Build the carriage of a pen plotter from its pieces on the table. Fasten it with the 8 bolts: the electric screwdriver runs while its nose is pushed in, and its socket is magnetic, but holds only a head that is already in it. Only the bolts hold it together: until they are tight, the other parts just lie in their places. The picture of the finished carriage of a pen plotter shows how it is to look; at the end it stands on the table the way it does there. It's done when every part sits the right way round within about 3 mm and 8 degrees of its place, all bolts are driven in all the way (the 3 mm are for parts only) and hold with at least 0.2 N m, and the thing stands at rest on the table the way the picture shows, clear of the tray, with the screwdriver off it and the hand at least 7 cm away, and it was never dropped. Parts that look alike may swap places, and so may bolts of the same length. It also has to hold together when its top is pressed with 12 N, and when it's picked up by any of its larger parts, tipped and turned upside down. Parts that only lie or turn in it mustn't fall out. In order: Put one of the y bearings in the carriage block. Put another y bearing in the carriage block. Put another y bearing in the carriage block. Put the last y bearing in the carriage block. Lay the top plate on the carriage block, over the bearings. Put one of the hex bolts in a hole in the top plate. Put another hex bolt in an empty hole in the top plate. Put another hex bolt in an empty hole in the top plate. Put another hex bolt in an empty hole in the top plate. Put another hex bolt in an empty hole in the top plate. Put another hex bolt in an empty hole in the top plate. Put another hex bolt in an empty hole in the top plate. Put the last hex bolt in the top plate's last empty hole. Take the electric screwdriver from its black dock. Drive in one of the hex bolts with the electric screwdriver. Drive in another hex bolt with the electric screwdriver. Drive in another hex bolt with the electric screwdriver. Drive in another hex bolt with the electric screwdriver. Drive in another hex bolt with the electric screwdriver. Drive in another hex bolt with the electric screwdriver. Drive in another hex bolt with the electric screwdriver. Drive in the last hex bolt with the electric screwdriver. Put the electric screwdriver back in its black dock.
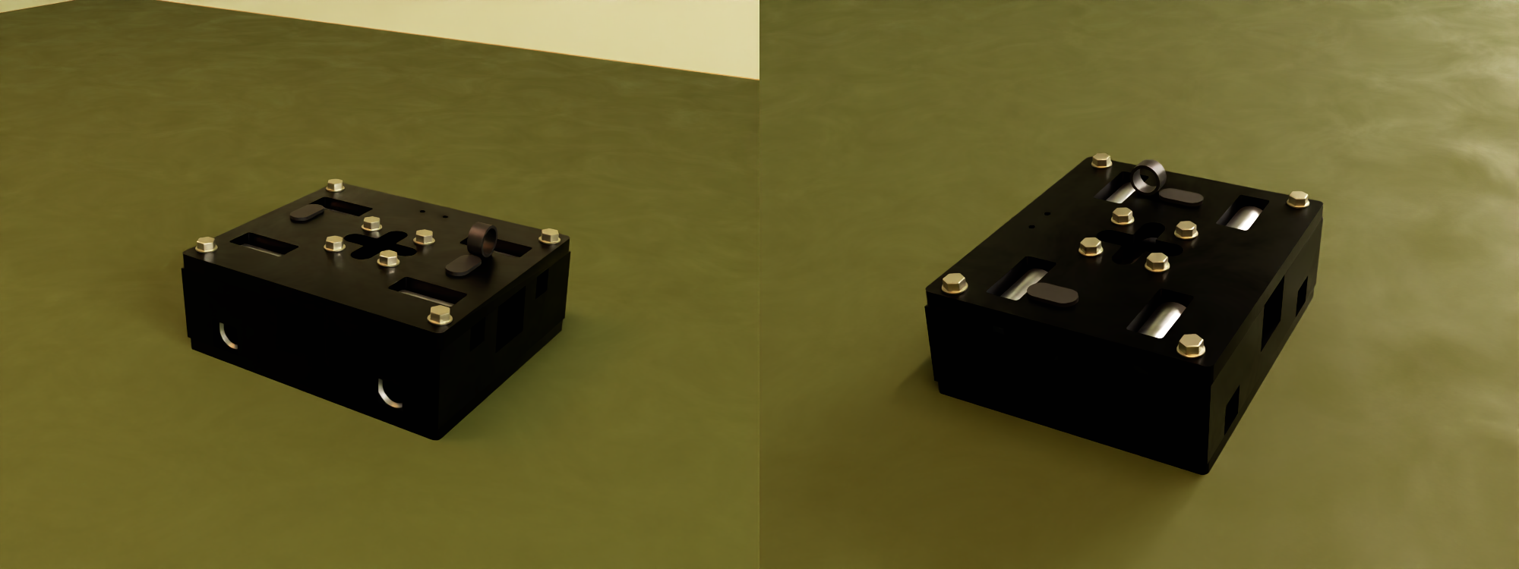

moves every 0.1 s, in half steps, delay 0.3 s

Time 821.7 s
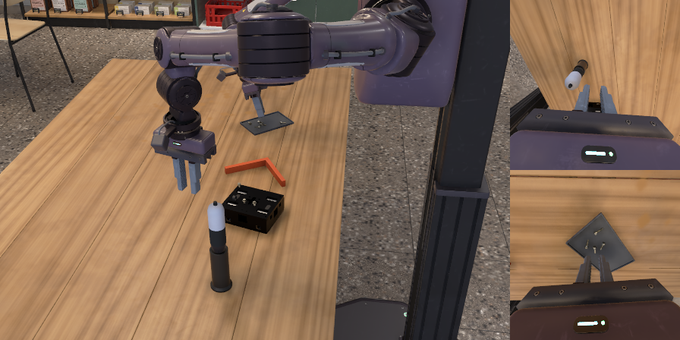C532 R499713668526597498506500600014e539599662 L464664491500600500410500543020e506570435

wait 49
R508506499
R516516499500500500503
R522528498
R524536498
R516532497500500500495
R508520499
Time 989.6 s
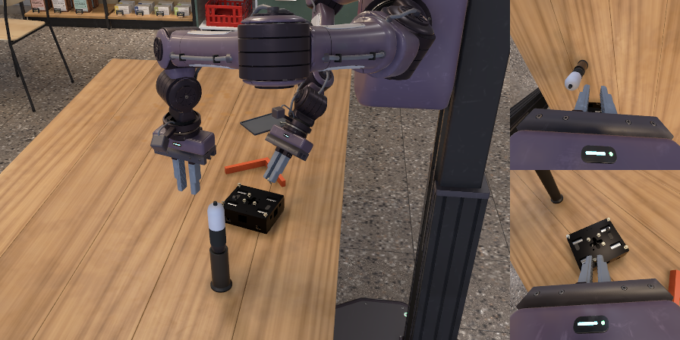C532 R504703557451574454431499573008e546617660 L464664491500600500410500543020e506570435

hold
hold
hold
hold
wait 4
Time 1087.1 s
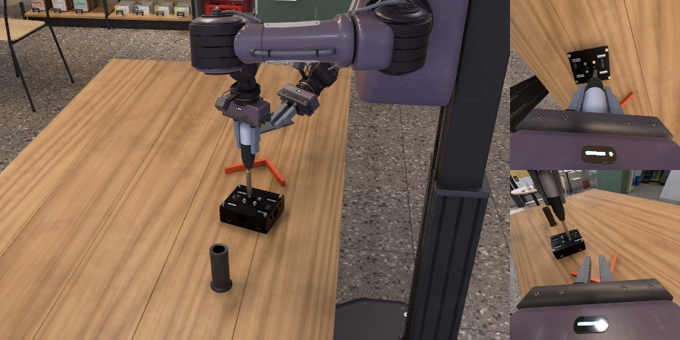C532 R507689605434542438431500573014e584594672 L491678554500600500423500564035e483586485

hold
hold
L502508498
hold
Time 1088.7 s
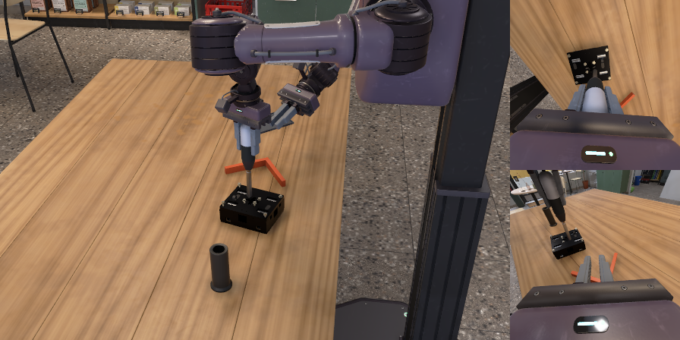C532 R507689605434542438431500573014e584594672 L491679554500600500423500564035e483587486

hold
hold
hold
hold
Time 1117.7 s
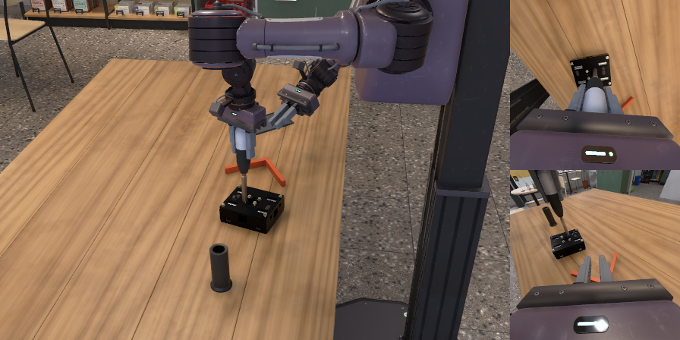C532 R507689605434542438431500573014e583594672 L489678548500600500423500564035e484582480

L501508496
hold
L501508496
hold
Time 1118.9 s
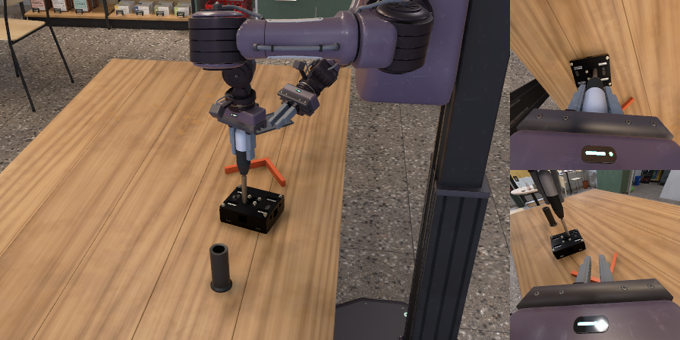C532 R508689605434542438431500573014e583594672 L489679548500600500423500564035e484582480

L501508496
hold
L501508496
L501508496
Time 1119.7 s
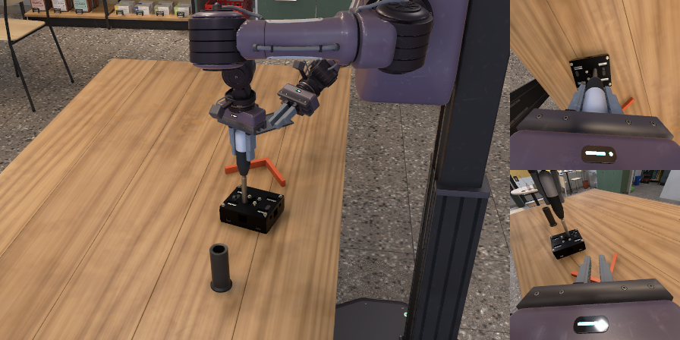C532 R507689605434542438431500573014e583594672 L489679548500600500423500564035e484583480

L501508496
hold
L501508496
hold
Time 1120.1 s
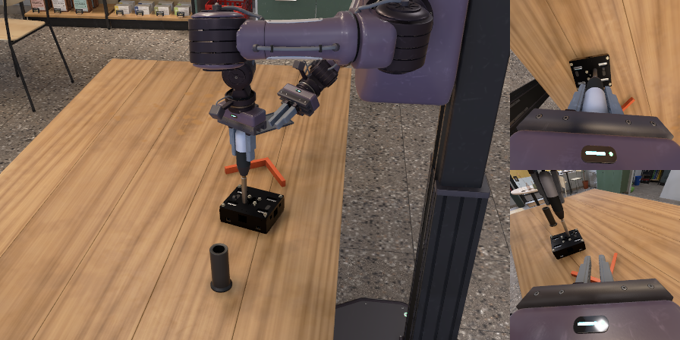C532 R507689605434542438431500573014e583594672 L489680548500600500423500564035e484583480

L501512496
L501510496
L501508496
hold
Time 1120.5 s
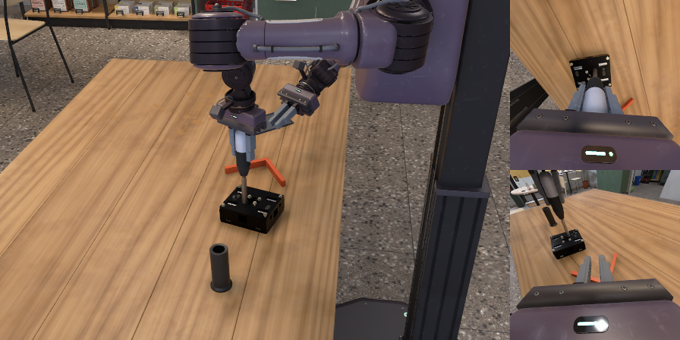C532 R508689605434542438431500573014e583594672 L489680548500600500423500563035e484583480

hold
hold
hold
hold
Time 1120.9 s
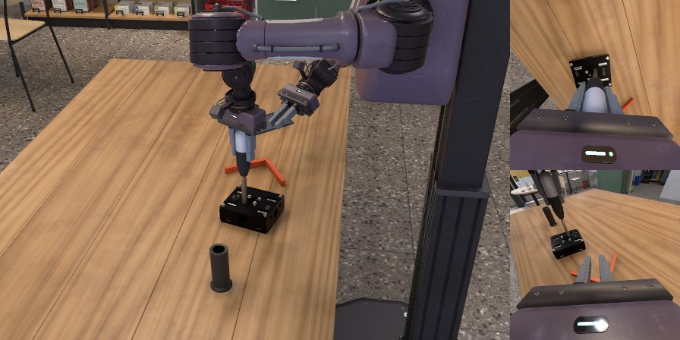C532 R507689605434542438431500573014e583594672 L489680548500600500423500564035e484583480

Le512626475
hold
hold
hold
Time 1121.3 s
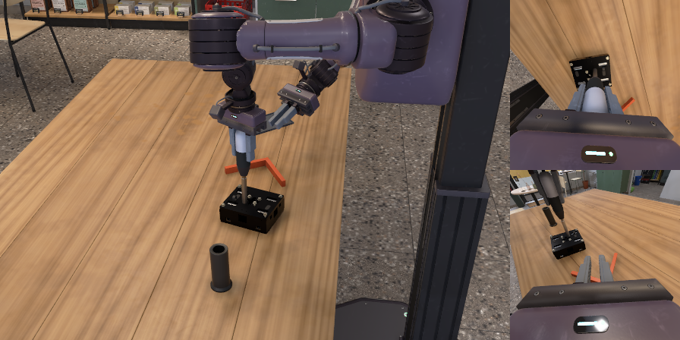C532 R508689605434542438431500573014e583594672 L489680548500600500423500564035e484583480

L501500496e498494498
L501484496502500500500e495474497
L501478494e497464494
L501480496
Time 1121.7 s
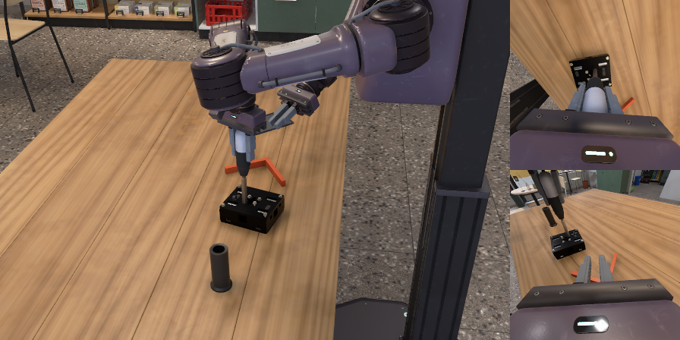C532 R507689605434542438431500573014e583593672 L489680548500600501423500564035e485598477

L509482494e498472498
L526486487e497466496
Re498500500 L530488484e499470494
L528494487e501478496
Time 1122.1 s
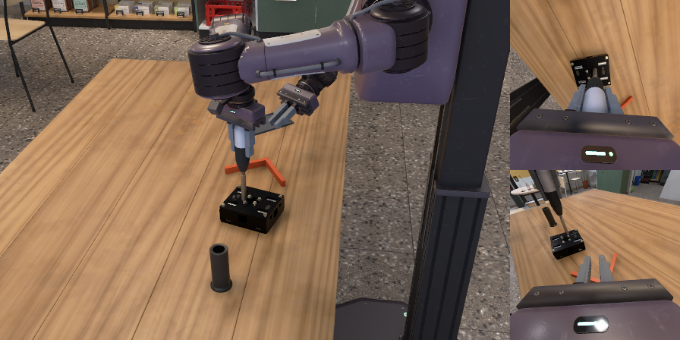C532 R507689605434542438431500573014e583593672 L489676548501600501423500564035e485593476

L519500490
hold
L502498498
hold
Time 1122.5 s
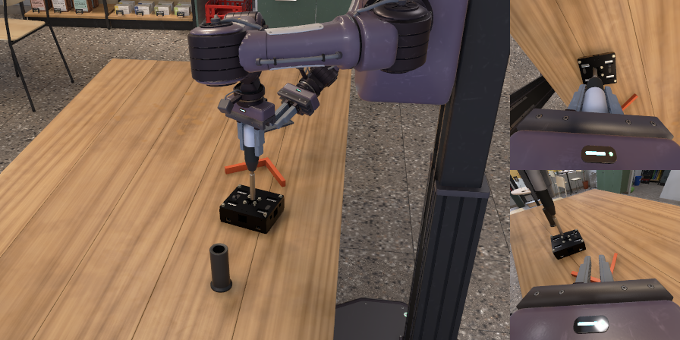C532 R508689605434542438431500573014e583593672 L494675545501600501423500564035e484586475

hold
L504496497
hold
hold
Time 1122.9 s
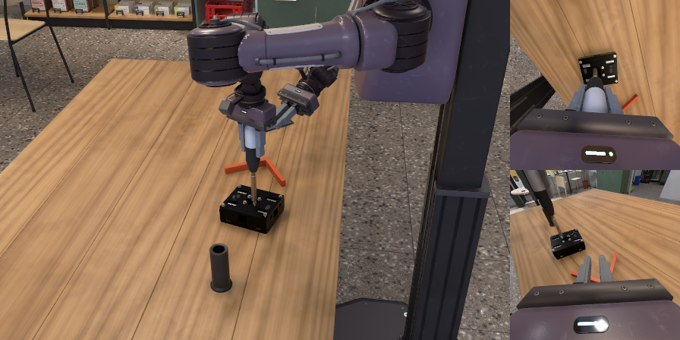C532 R507689605434542438431500573014e583593672 L495675545501600501423500564035e484587475

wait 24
L502500498
L502504498
L504508497
L504512497
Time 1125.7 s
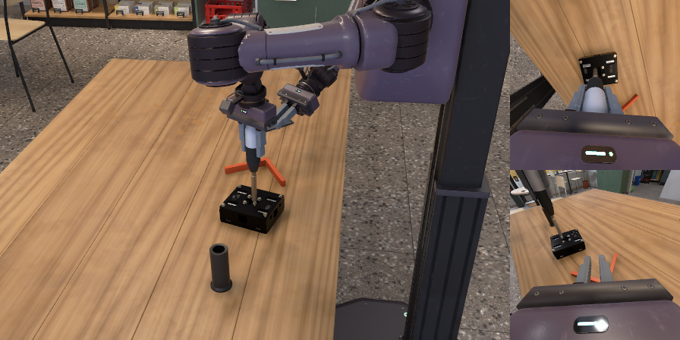C532 R507689605434542438431500573014e583593672 L495675545501600501423500564035e484587475

L504516497
L502516498
L502508498
hold
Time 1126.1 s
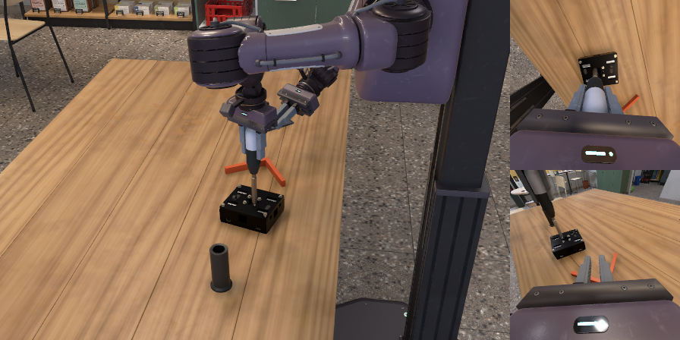C532 R507689605434542438431500573014e583593672 L495677545501600501423500564035e484588475

L502508498
hold
L504508497
hold
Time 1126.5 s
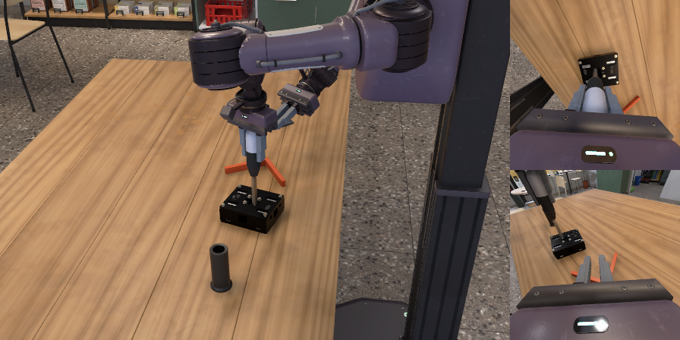C532 R508689605434542438431500573014e583593672 L495678545501600501423500564035e484588475

L502508498
L502508498
hold
hold
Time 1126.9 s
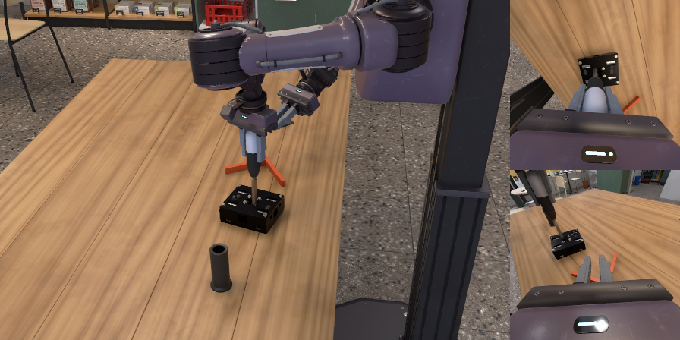C532 R507689605434542438431500573014e583593672 L495679545501600501423500564035e484589475

hold
L503508495
hold
L502508498
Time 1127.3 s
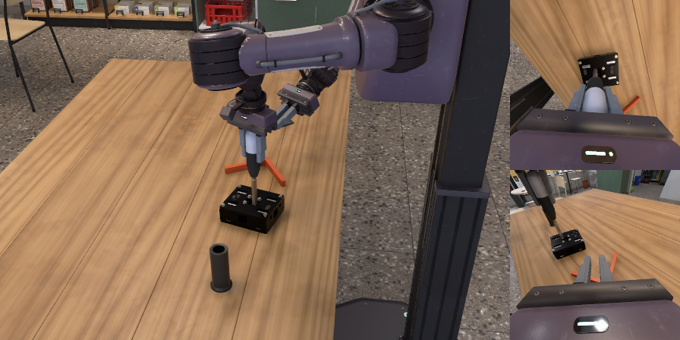C532 R507689605434542438431500573014e583593672 L495679545501600501423500564035e484589475

L502508498
hold
L504508497
hold
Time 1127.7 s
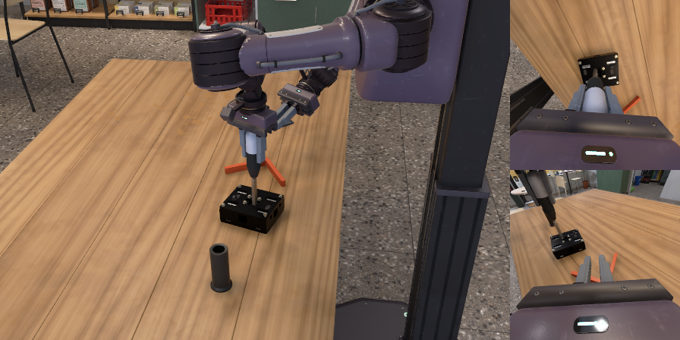C532 R507689605434542438431500573014e583593672 L495679545501600501423500564035e484589475

L502510498
hold
hold
hold
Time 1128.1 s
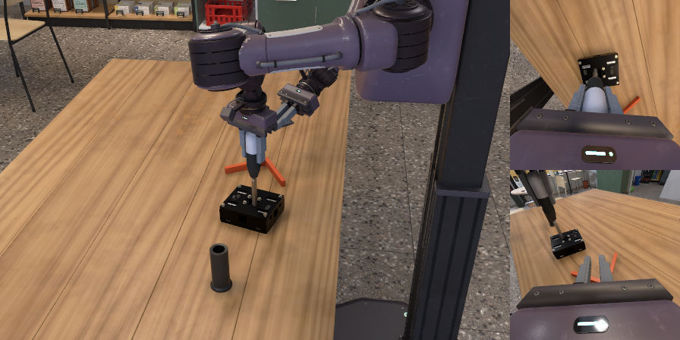C532 R507689605434542438431500573014e583593672 L495679545501600501423500564035e484589475

hold
hold
hold
hold
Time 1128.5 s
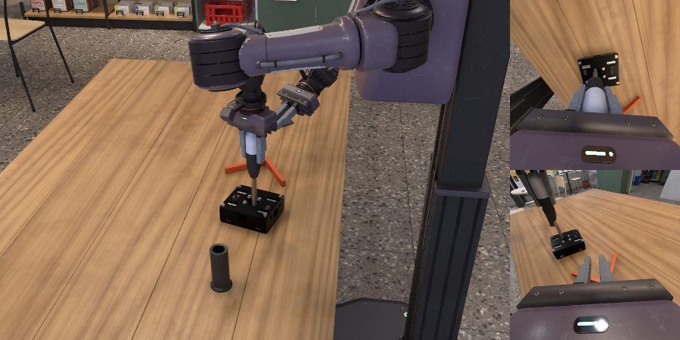C532 R507689605434542438431500573014e583593672 L495679545501600501423500564035e484589475

hold
hold
L504508497
hold
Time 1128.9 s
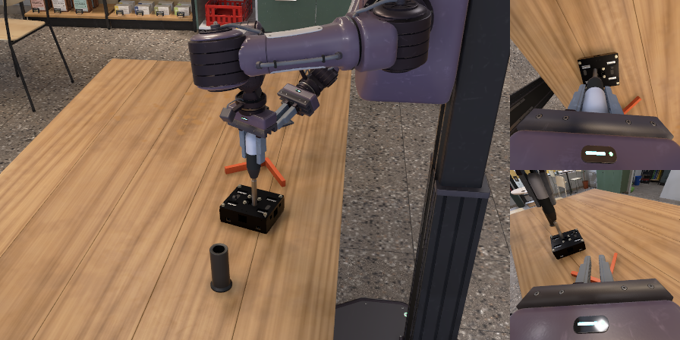C532 R507689605434542438431500573014e583593672 L495680545501600501423500564035e484589475

hold
hold
L502508498
hold
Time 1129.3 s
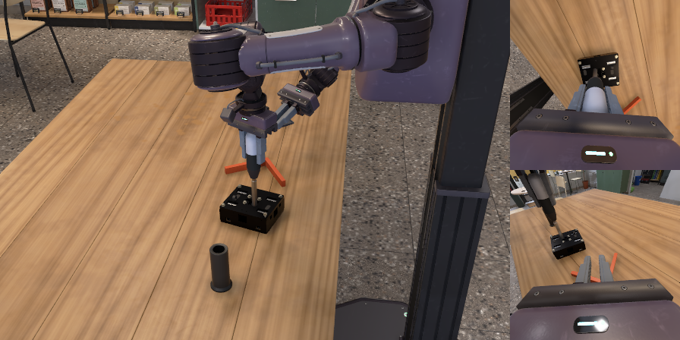C532 R507689605434542438431500573014e583593672 L495680545501600501423500563035e484589475

hold
hold
hold
hold
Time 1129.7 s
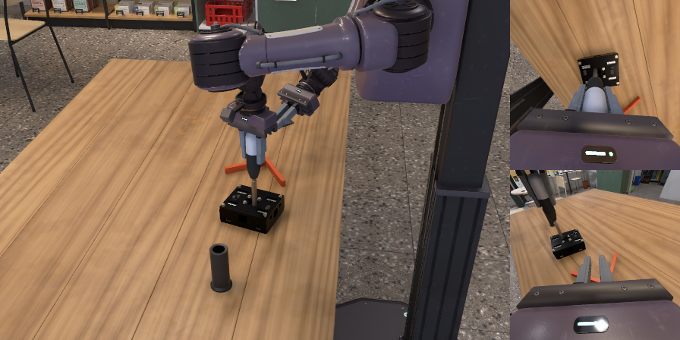C532 R508689605434542438431500573014e583593672 L495680545501600501423500564035e484589475

hold
Le513584483
hold
L501510496
L501504496
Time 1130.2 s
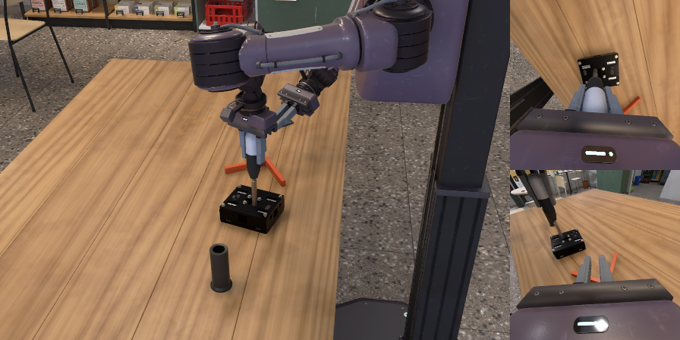C532 R507689605434542438431500573014e583593672 L495680545501600501423500564035e484589475

L502488498e496476499
L502478498e494460501
L504480497e496466501
L506482491e497472494
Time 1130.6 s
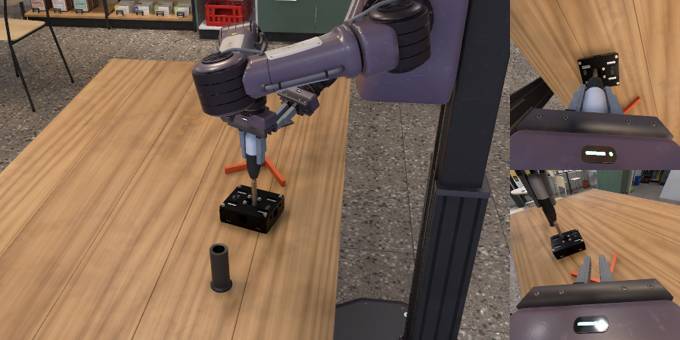C532 R507689605434542438431500573014e583593672 L495680545501600501423500564035e486599473

L514486475e499470482
Re500500500 L521488461e503462471
L528492452e508456466
Re492500499 L528496452e508456468
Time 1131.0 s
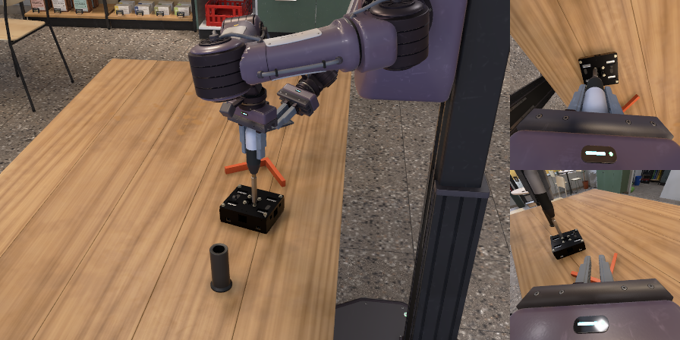C532 R507690605434542438431500573014e583593672 L495676545501600501423500564035e485592473

L520502466e506470479
Re506504501 L511498482
L505492493
hold
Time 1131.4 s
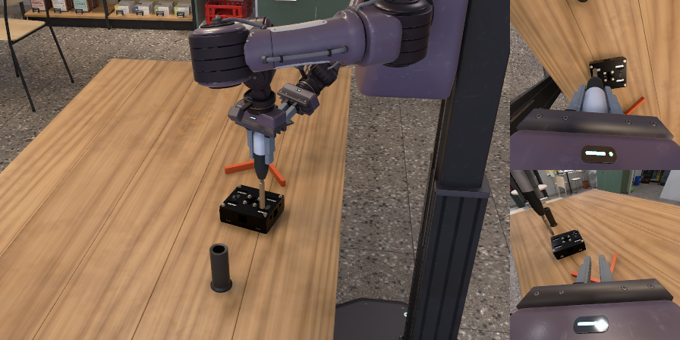C532 R507689605434542438431500573014e582593672 L500675535501600502423499564035e486583466

hold
hold
hold
hold
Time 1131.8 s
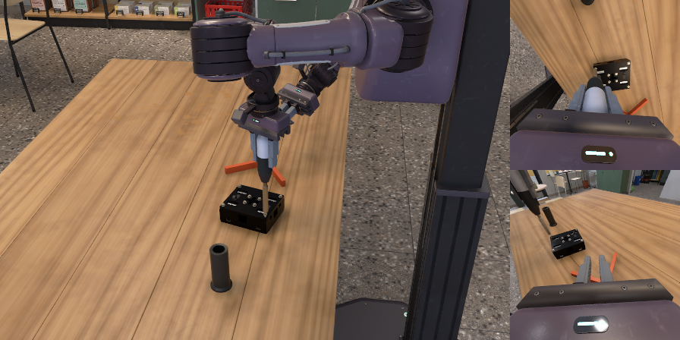C532 R507689605434542438431500573014e583593672 L502675533501600501423500564035e487581465

hold
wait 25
L502502498
L502506498
L502510498
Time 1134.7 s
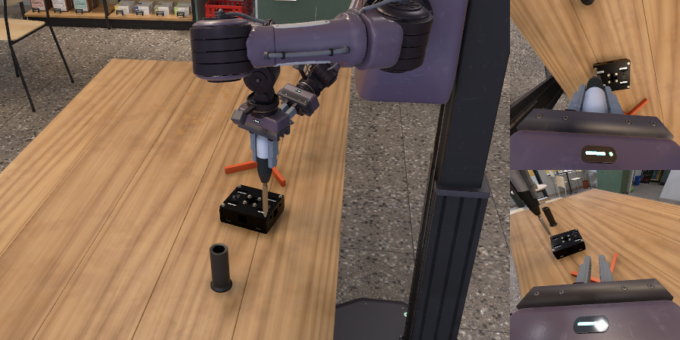C532 R507689605434542438431500573014e583593672 L501675533501600501423500564035e487581465

L502512498
L502512498
L502512498
hold
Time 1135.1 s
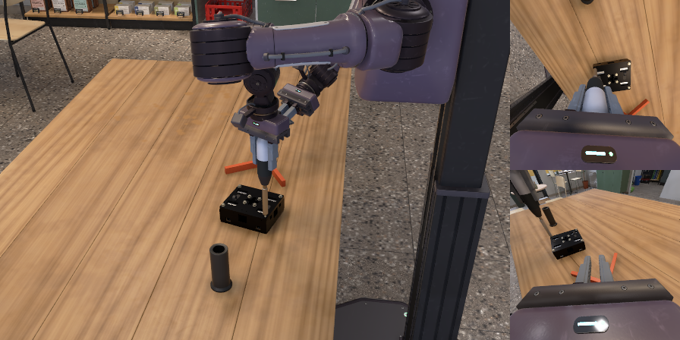C532 R507689605434542438431500573014e583593672 L501677533501600501423500564035e487582465

hold
L501506496
L501508496
hold
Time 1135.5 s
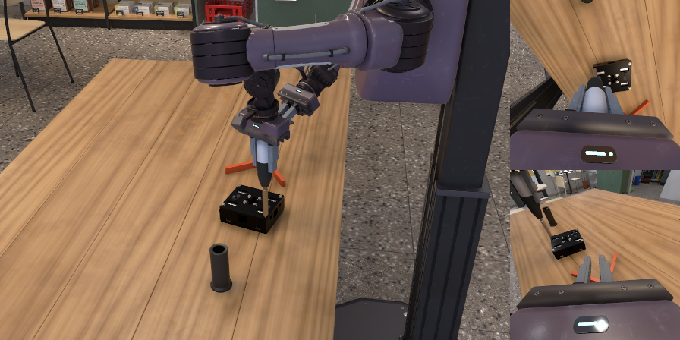C532 R507689605434542438431500573014e583593672 L501678533501600501423500564035e487583466

hold
L502508498
hold
hold
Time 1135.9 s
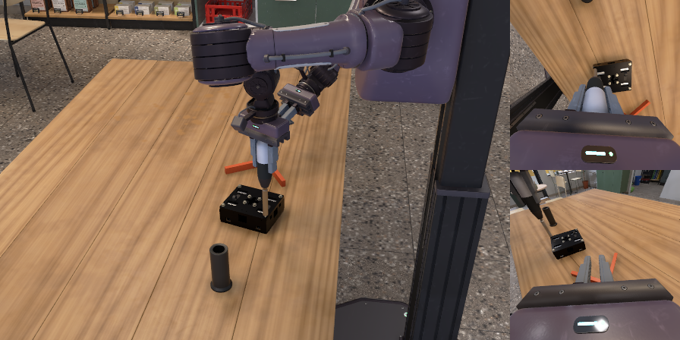C532 R507689605434542438431500573014e583593672 L501678533501600501423500564035e487583465

L501508496
hold
hold
hold
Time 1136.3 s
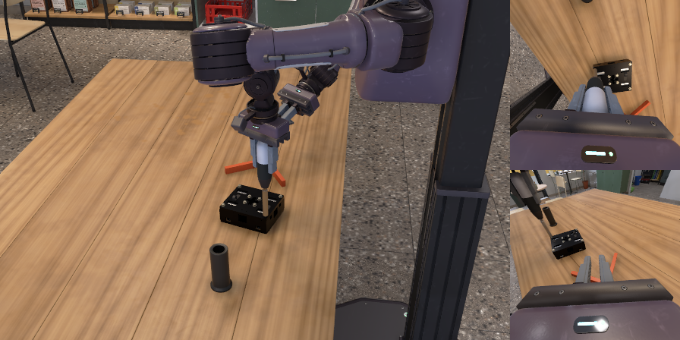C532 R507689605434542438431500573014e583593672 L501679533501600501423500564035e486583466

L502508498
hold
hold
hold
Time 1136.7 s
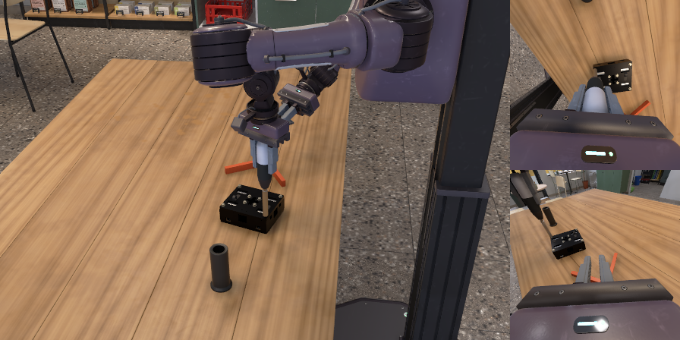C532 R507689605434542438431500573014e583593672 L501679533501600501423500564035e487583465

L501508496
hold
hold
hold
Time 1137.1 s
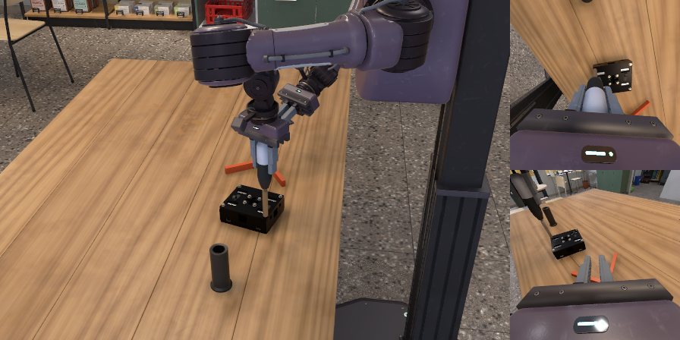C532 R507689605434542438431500573014e583593672 L501679533501600501423500564035e486583466

L502508498
hold
hold
hold
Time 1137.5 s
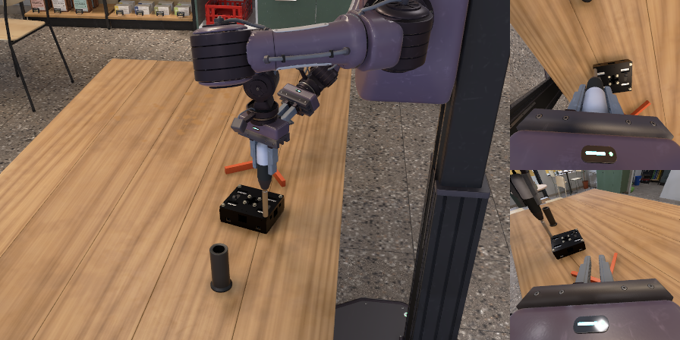C532 R507689605434542438431500573014e583593672 L501679533501600501423500564035e487584465

hold
L501508496
hold
hold
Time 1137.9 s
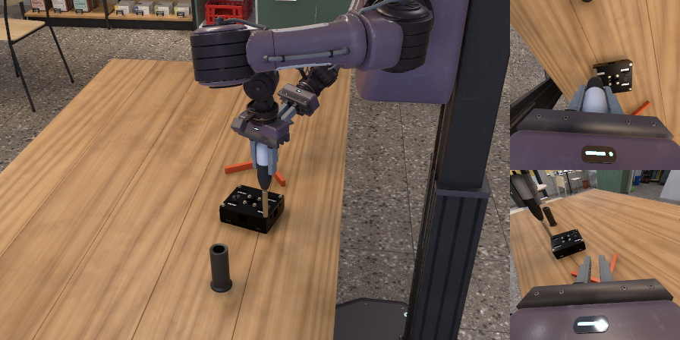C532 R507689605434542438431500573014e583593672 L501680533501600501423500564035e486584466

L502508498
hold
hold
hold
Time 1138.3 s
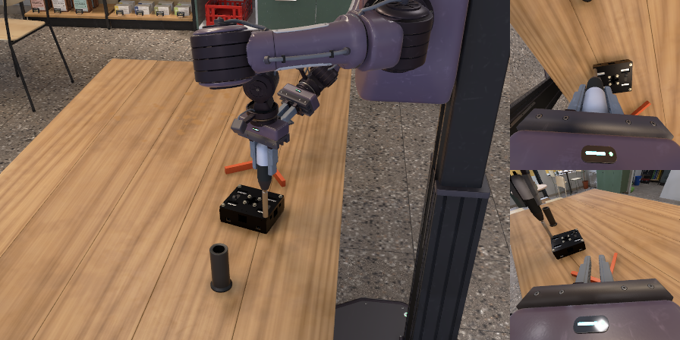C532 R507689605434542438431500573014e583593672 L501680533501600501423500563035e487584465

hold
L501510496
hold
hold
hold
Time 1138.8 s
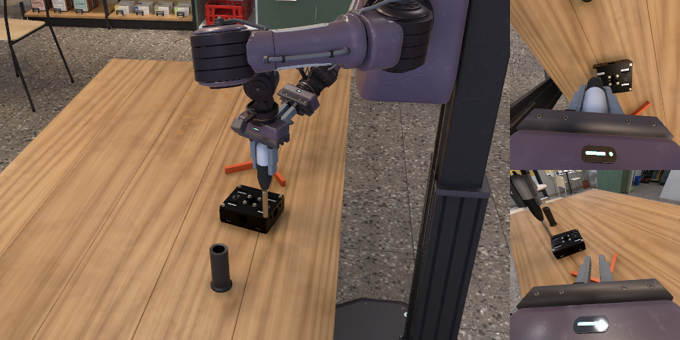C532 R507689605434542438431500573014e583593672 L501680533501600501423500564035e486584466

Le523630469
hold
hold
hold
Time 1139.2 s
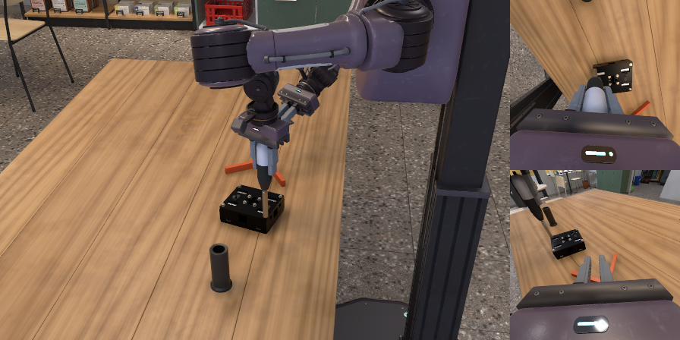C532 R508689605434542438431500573014e583593672 L501680533501600501423500564035e487584466

hold
hold
L502510498
hold
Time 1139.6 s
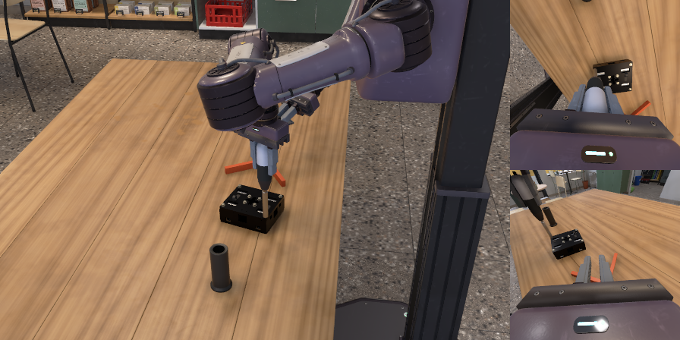C532 R507689605434542438431500573014e583593672 L501680533501600502423500564035e489599462

hold
hold
hold
hold
hold
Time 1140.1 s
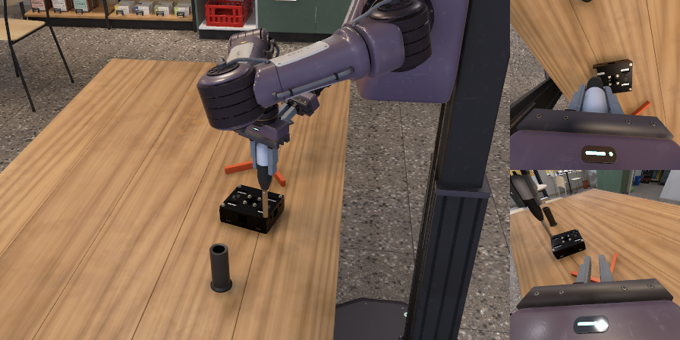C532 R507689605434542438431500573014e583593672 L501680533501600501423500564035e489599462

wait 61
L502506498
L502500498e498492498
L502488498502498500500e496476499
L501472496e495460495
L497454493504492501500e501446482
Re498500500 L488434482510484500500e512430457
L482430467516478497500e529424427
